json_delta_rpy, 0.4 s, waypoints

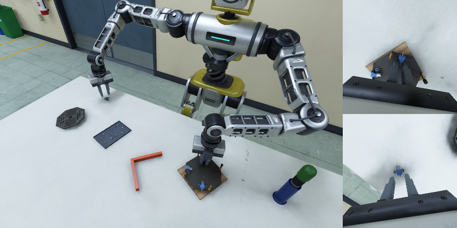R 278 -542 39, 0 0 -100, 88 -48 0, 27. L 419 109 37, 0 0 -100, -30 95 0, 11. Base. Camera 842 157 658, -66 -32 -68, -47 88 4

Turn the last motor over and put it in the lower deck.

{"right": {"position": {"x": 0.4, "y": 0.4, "z": -24.0}, "rotation": {"roll": 0.0, "pitch": -0.1, "yaw": 0.5}}, "left": {"position": {"x": 0.0, "y": 0.1, "z": -1.0}, "grip": 0.00}, "base": {"forward": -0.3, "left": 0.0, "turn_left": 0.0}}
